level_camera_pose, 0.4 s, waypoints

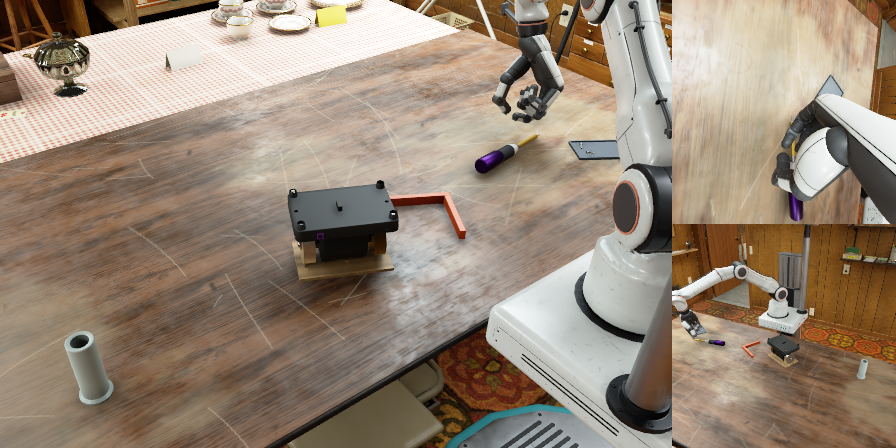R 400 712 1363, -50 83 -26, 86 51 -4, 0, tips 24 51 154, 26 83 157, 9 61 105, -14 57 94, -30 55 85. Camera 766, 0 60 80, 100 0 0
R600678591450583474586551496000t500500500i500500500m500500500r500500500l500500500

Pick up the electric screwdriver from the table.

R598677585443570457567570525001i500499500r500500499
